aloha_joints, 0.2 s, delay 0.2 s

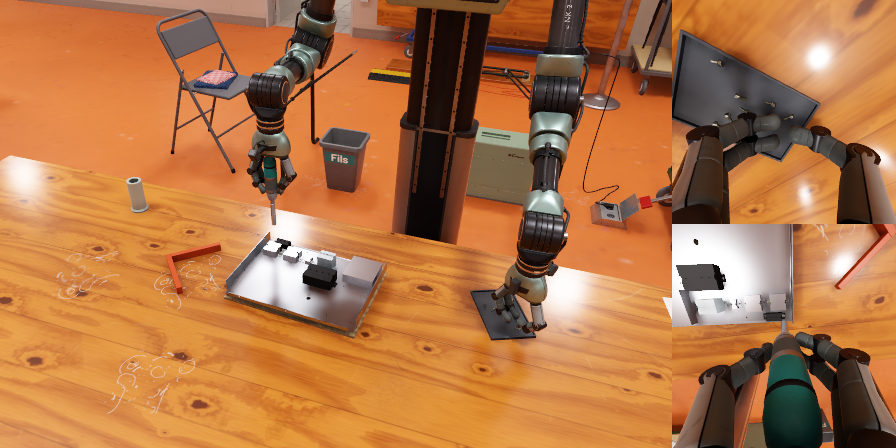R joints -15 17 111 15 -95 99, 334 -311 180, 0 -2 -100, -5 -100 2, 19, tips 0 -18 145, 12 20 146, -12 17 146. L joints 9 4 57 4 -66 -134, 426 274 21, -1 0 -100, 66 75 0, 7, tips 0 13 129, 12 -12 130, -12 -11 130. Torso joints 932. Base. Camera 1317 167 827, -78 -26 -57, -32 95 2
[0.159, 0.071, 0.993, 0.078, -1.156, -2.337, 0.06, 0.000, 0.013, 0.129, 0.012, -0.012, 0.130, -0.012, -0.011, 0.130, -0.267, 0.294, 1.936, 0.266, -1.656, 1.723, 0.15, 0.000, -0.018, 0.145, 0.012, 0.020, 0.146, -0.012, 0.017, 0.146, 0.932, 0.000, 0.000, 0.000]

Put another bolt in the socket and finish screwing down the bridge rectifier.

[0.206, 0.066, 0.866, 0.074, -1.075, -2.352, 0.06, 0.000, 0.012, 0.129, 0.012, -0.012, 0.130, -0.012, -0.011, 0.130, -0.269, 0.295, 1.939, 0.266, -1.657, 1.724, 0.03, 0.000, 0.006, 0.134, 0.012, -0.005, 0.135, -0.012, 0.000, 0.139, 0.932, 0.000, 0.000, 0.000]
